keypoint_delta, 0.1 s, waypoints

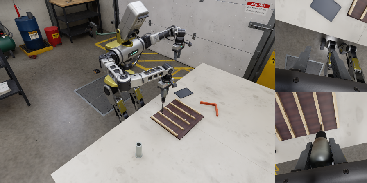R 189 792 940, 0 100 0, -73 0 -68, 36. L 325 692 1289, 1 100 0, -65 0 -76, 44. Base. Camera 1011, 0 63 77, 100 0 0

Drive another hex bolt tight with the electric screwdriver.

R502502494492500494508500506 L500501499499499500500499500 B500500500
